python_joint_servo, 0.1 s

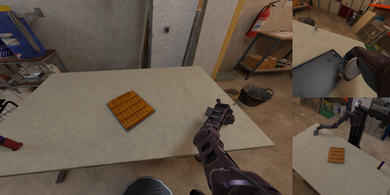R joints 39 17 50 53 -47 -60 75, 469 -585 18, 29 -11 -95, -36 -93 0, 0, tips 15 34 90, 16 45 92, 6 37 56, -8 35 50, -18 34 45. Torso joints 670. Base. Head -5 45. Camera 132 -10 633, 70 -6 -71, -9 -100 0
arm.servo_j([0.676, 0.304, 0.870, 0.926, -0.825, -1.050, 1.307])
arm.gripper.move(0.000)
arm.move_thumb(0.015, 0.034, 0.090)
arm.move_index(0.016, 0.045, 0.092)
arm.move_middle(0.006, 0.037, 0.056)
arm.move_ring(-0.008, 0.035, 0.050)
arm.move_little(-0.018, 0.034, 0.045)
torso.move(0.670)
base.move(0.000, 0.000, 0.000)
head.move(-0.091, 0.794)

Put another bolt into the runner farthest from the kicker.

arm.servo_j([0.680, 0.297, 0.869, 0.956, -0.821, -1.072, 1.286])
arm.move_thumb(0.015, 0.038, 0.088)
arm.move_index(0.016, 0.042, 0.090)
arm.move_little(-0.018, 0.034, 0.044)
